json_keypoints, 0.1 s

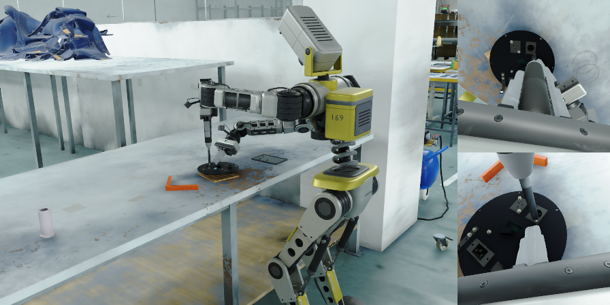R 546 46 43, 7 82 -57, 100 -8 1, 0. L 554 75 179, -1 -1 -100, 53 -85 1, 30. Base. Camera -794 1528 649, 62 -73 -27, -77 -64 -3
{"right": {"points": [537.8, -52.0, 111.9, 536.3, 46.8, 43.1, 556.3, 45.2, 43.2]}, "left": {"points": [554.4, 76.5, 299.4, 567.2, 53.8, 179.6, 540.4, 96.4, 179.2]}, "base": [0.0, 0.0, 0.000]}

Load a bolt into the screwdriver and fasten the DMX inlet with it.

{"right": {"points": [537.3, -52.3, 109.5, 535.4, 46.1, 40.2, 555.7, 44.5, 40.3]}, "left": {"points": [555.8, 77.6, 298.0, 565.9, 58.9, 178.2, 544.4, 93.0, 177.9]}}
